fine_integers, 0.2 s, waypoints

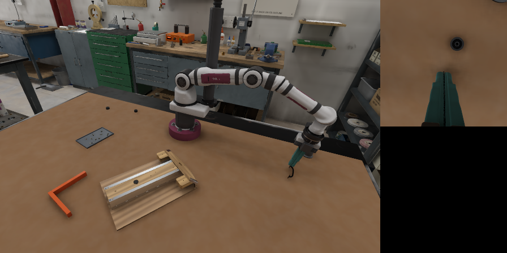R 56 524 34, -1 -14 -99, 9 99 -14, 0. Camera 785 337 599, -78 -30 -55, -39 92 4
5620,52399,3440,-1415,-31279,2243,0

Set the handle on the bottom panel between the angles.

6591,51105,4934,-1406,-31227,2124,0
